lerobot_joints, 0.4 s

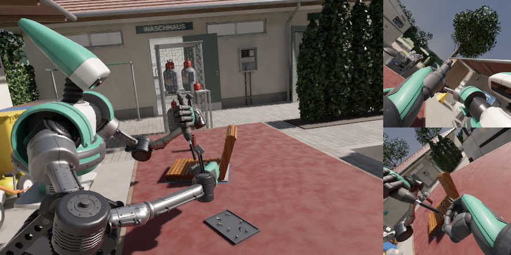R joints 53 61 -59 105 149 -39 -5, 466 -61 132, -44 88 -18, 90 44 -4, 0, tips 18 41 106, 19 53 107, 7 45 63, -10 43 56, -22 42 51. L joints 49 19 -28 96 138 -79 13, 387 -10 323, -90 -43 7, -42 83 -36, 0, tips 67 -95 79, 22 -51 84, 5 -49 83, -12 -45 81, -30 -52 80. Torso joints 176. Base. Camera 361 -936 481, 11 97 -22, 99 -14 -9
{"right_j1.pos": 52.9, "right_j2.pos": 60.8, "right_j3.pos": -59.1, "right_j4.pos": 104.5, "right_j5.pos": 149.3, "right_j6.pos": -39.4, "right_j7.pos": -4.7, "right_grip.pos": 0, "right_thumb_x.pos": 17.9, "right_thumb_y.pos": 40.8, "right_thumb_z.pos": 105.8, "right_index_x.pos": 19.0, "right_index_y.pos": 52.8, "right_index_z.pos": 107.4, "right_middle_x.pos": 6.9, "right_middle_y.pos": 44.5, "right_middle_z.pos": 62.7, "right_ring_x.pos": -10.2, "right_ring_y.pos": 42.6, "right_ring_z.pos": 55.9, "right_little_x.pos": -21.6, "right_little_y.pos": 41.8, "right_little_z.pos": 50.7, "left_j1.pos": 48.9, "left_j2.pos": 18.8, "left_j3.pos": -27.5, "left_j4.pos": 96.4, "left_j5.pos": 137.8, "left_j6.pos": -78.8, "left_j7.pos": 12.8, "left_grip.pos": 0, "left_thumb_x.pos": 67.1, "left_thumb_y.pos": -94.9, "left_thumb_z.pos": 79.1, "left_index_x.pos": 22.0, "left_index_y.pos": -51.3, "left_index_z.pos": 83.6, "left_middle_x.pos": 4.9, "left_middle_y.pos": -48.7, "left_middle_z.pos": 82.6, "left_ring_x.pos": -11.6, "left_ring_y.pos": -44.8, "left_ring_z.pos": 80.5, "left_little_x.pos": -29.7, "left_little_y.pos": -51.6, "left_little_z.pos": 79.6, "t1.pos": 176.5, "forward.pos": 0.0, "left.pos": 0.0, "turn_left.pos": 0.0}

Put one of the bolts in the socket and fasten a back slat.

{"right_j1.pos": 48.9, "right_j2.pos": 60.7, "right_j3.pos": -55.8, "right_j4.pos": 106.3, "right_j5.pos": 148.3, "right_j6.pos": -36.3, "right_j7.pos": -5.5, "right_grip.pos": 0, "right_thumb_x.pos": 21.0, "right_thumb_y.pos": 57.4, "right_thumb_z.pos": 94.5, "right_index_x.pos": 23.0, "right_index_y.pos": 37.1, "right_index_z.pos": 96.2, "right_middle_x.pos": 6.8, "right_middle_y.pos": 44.5, "right_middle_z.pos": 62.6, "right_ring_x.pos": -10.3, "right_ring_y.pos": 42.8, "right_ring_z.pos": 55.8, "right_little_x.pos": -21.2, "right_little_y.pos": 41.4, "right_little_z.pos": 51.3, "left_j1.pos": 49.0, "left_j2.pos": 18.6, "left_j3.pos": -27.5, "left_j4.pos": 96.2, "left_j5.pos": 137.7, "left_j6.pos": -79.0, "left_j7.pos": 12.4, "left_grip.pos": 0, "left_thumb_x.pos": 64.9, "left_thumb_y.pos": -95.8, "left_thumb_z.pos": 79.3, "left_index_x.pos": 22.1, "left_index_y.pos": -51.1, "left_index_z.pos": 80.6, "left_middle_x.pos": 4.9, "left_middle_y.pos": -48.7, "left_middle_z.pos": 79.3, "left_ring_x.pos": -11.6, "left_ring_y.pos": -44.1, "left_ring_z.pos": 77.6, "left_little_x.pos": -29.5, "left_little_y.pos": -51.7, "left_little_z.pos": 79.0, "t1.pos": 177.2, "forward.pos": -0.1, "left.pos": -0.1, "turn_left.pos": 0.0}
